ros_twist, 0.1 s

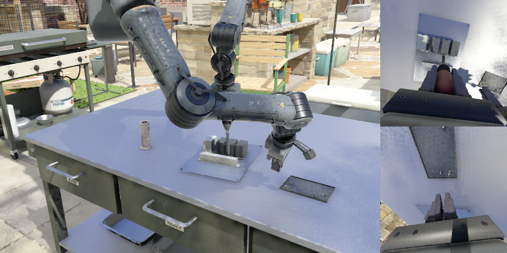R 458 -161 72, 3 46 -89, -53 -74 -41, 9. L 311 7 180, 7 15 -99, 91 -42 0, 34. Base. Camera 212 -1180 601, -2 93 -36, 100 1 -3

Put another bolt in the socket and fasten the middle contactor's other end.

right_twist: {linear: {x: 0.076, y: 0.011, z: -0.020}, angular: {x: -0.24, y: 0.90, z: -0.63}}
right_gripper: {position: 0.010}
left_twist: {linear: {x: 0.000, y: 0.000, z: 0.000}, angular: {x: 0.00, y: 0.00, z: 0.00}}
left_gripper: {position: 0.010}
cmd_vel: {linear: {x: 0.000, y: 0.000}, angular: {z: 0.00}}
